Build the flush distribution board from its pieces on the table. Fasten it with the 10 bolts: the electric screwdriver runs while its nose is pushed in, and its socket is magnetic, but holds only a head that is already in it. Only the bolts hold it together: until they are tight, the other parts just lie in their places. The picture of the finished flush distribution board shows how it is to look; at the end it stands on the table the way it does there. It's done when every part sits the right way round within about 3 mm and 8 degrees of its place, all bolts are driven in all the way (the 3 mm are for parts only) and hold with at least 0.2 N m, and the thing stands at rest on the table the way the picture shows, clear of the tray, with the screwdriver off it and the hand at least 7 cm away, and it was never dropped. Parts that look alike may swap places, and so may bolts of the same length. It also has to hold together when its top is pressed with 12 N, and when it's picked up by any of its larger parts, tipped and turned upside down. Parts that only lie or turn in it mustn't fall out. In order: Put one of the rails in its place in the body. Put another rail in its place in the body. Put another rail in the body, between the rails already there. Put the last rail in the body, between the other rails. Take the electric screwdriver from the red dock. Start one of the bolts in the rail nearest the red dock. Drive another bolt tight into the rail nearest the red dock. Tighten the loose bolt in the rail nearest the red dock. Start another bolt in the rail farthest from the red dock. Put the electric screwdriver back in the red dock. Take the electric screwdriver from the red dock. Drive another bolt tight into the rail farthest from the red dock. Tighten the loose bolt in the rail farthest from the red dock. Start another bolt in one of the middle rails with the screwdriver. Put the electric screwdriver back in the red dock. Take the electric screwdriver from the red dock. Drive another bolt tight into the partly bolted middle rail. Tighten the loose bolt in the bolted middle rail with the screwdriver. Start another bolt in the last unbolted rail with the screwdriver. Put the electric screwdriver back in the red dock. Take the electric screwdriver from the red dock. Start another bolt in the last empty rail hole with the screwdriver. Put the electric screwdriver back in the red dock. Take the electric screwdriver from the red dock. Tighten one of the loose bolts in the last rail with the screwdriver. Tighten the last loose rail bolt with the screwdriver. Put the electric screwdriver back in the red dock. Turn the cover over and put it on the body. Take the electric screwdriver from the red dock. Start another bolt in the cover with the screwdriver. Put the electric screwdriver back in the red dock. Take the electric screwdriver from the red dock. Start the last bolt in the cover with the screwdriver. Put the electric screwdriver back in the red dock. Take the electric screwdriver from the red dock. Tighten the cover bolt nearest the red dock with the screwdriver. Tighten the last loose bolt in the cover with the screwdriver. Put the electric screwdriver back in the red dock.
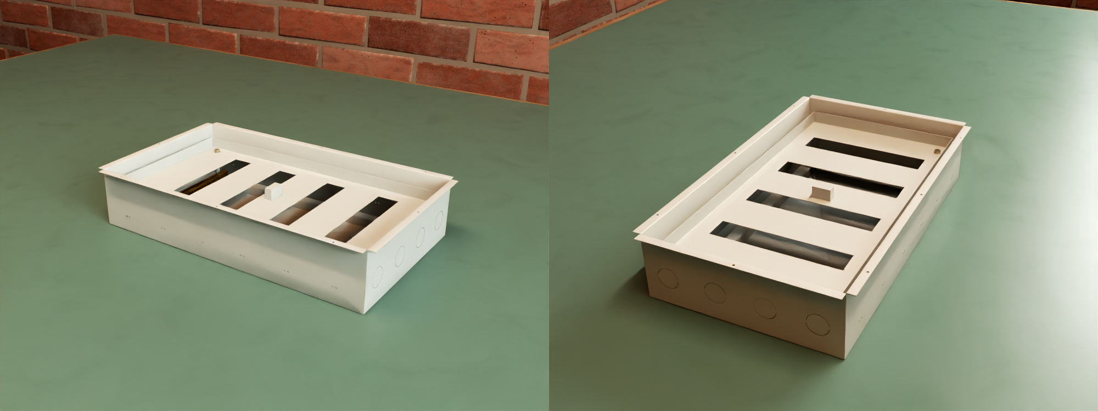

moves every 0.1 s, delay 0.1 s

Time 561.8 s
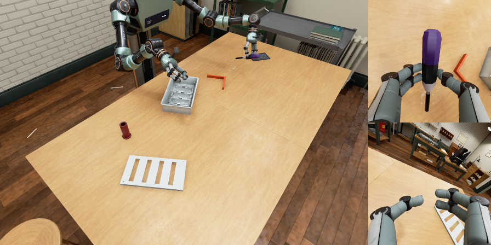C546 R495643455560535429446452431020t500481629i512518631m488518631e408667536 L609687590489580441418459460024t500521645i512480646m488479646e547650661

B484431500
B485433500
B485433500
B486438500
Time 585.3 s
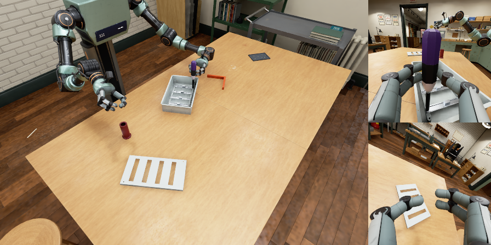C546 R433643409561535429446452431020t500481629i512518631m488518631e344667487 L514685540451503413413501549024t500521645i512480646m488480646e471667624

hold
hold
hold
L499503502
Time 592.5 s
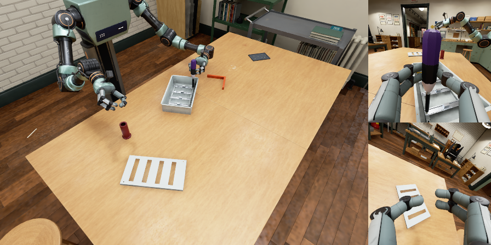C546 R433642409561535429446452431020t500481629i512518631m488518631e344667487 L514682540452504412412500548024t500521645i512480646m488480646e470668626

R498490501 L499470499
R499492500 L500466499501500500500
L499470500
L499477501
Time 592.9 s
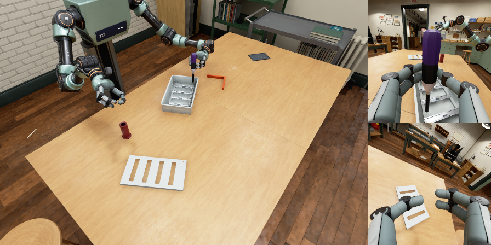C546 R433638409560535429446452431020t500481629i512518631m488518631e345665486 L514670540452505412412499548024t500521645i512480646m488480646e471668629

L498486502499500500500
L498492503498500500500
hold
hold
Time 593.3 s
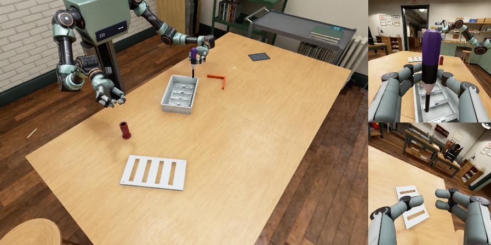C546 R433638409560535429446452431020t500481629i512518631m488518631e345665486 L513664540452504412412500548024t500521645i512480646m488480646e471667630

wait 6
L499498501
R498494501 L499494501e501494497
R498486501e502488500 L499486501e501486497
R499480501e502481501 L499479501e501480497
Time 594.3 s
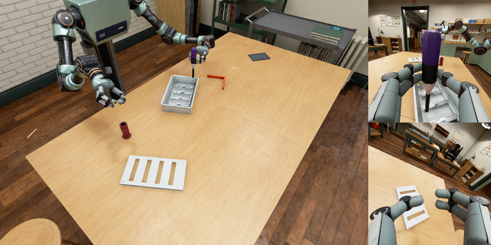C546 R433637409560535429446452431020t500481629i512518631m488518631e345665486 L514663540452503412412500548024t500521645i512480646m488480646e471667630

R499479501e502480501 L498478501e501478498
R499482501e502483501 L499481501e501481498
R499490501 L499490501
hold
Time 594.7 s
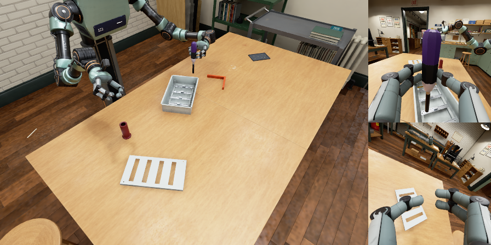C546 R433629409561535429446452431020t500481629i512518631m488518631e345656486 L513655540452503412412500548024t500521645i512480646m488480646e471658630

hold
hold
hold
hold
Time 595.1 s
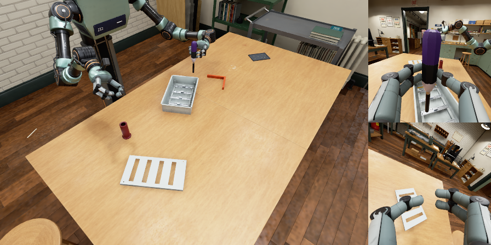C546 R433628409560535429446452431020t500481629i512518631m488518631e345656486 L514654540452503412412500548024t500521645i512480646m488480646e471658630

hold
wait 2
B500499500
B501493500
B503483500
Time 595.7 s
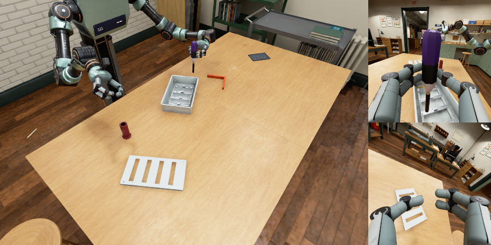C546 R433628409560535429446452431020t500481629i512518631m488518631e345656485 L513654540452503412412500548024t500521645i512480646m488480646e471658630

B504473500
B506464500
B507454500
B508447501
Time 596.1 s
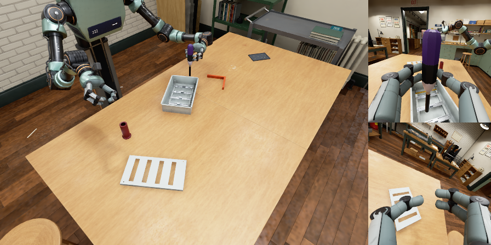C546 R426628398560535429446452431020t500481629i512518631m488518631e340656476 L507654529452503412412500548024t500521645i512480646m488480646e465658621

B509441501
B510438500
R498499500 B510436500
B510436501
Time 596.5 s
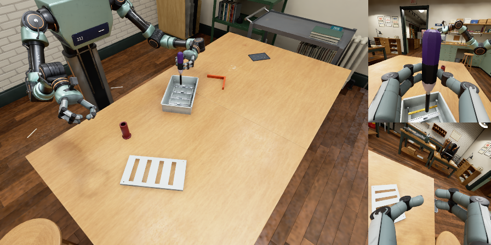C546 R412628375561535429447452431020t500481629i512518631m488518631e326656454 L492654506452503412412500548024t500521645i512480646m488480646e452658599

B510436501
B510439500
B509443500
B508449500
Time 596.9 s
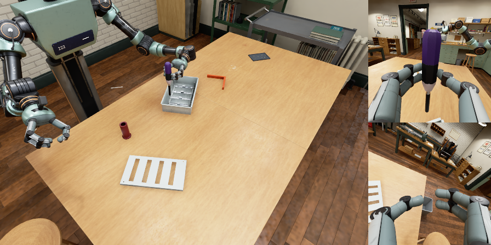C546 R398628350561535429447452430020t500481629i512518631m488518631e311656429 L478654482452504412412500548024t500521645i512480646m488480646e437658575

B507455500
B506465500
B504474500
B502483500
